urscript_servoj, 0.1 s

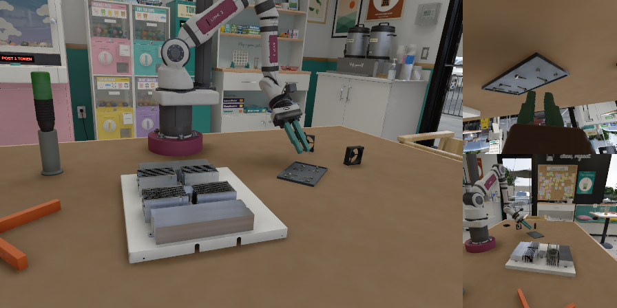R joints -73 43 130 -118 56 -10, 272 284 56, 77 2 -64, 13 97 19, 12. Camera 949 -277 298, -85 43 -30, 43 90 5
servoj([-1.2703, 0.7581, 2.2625, -2.0555, 0.9833, -0.1659])
rq_move(217)

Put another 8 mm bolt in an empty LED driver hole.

servoj([-1.3416, 0.8942, 2.2706, -2.2290, 1.2355, -0.2202])
